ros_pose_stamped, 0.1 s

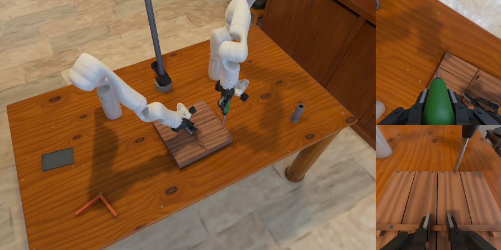R 391 -9 850, -3 64 -77, 100 5 0, 28. L 436 138 988, 1 2 -100, 50 -87 -2, 37. Camera 1078 -391 1966, -51 27 -82, 45 89 1
right_pose: {position: {x: 0.3910, y: -0.0093, z: 0.8498}, orientation: {x: -0.647, y: -0.683, z: -0.234, w: 0.247}}
right_gripper: {position: 0.0278}
left_pose: {position: {x: 0.4355, y: 0.1384, z: 0.9879}, orientation: {x: -0.966, y: -0.258, z: -0.006, w: 0.011}}
left_gripper: {position: 0.0365}

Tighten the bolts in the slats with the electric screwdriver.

left_pose: {position: {x: 0.4355, y: 0.1385, z: 0.9914}, orientation: {x: -0.966, y: -0.256, z: -0.007, w: 0.010}}
left_gripper: {position: 0.0000}
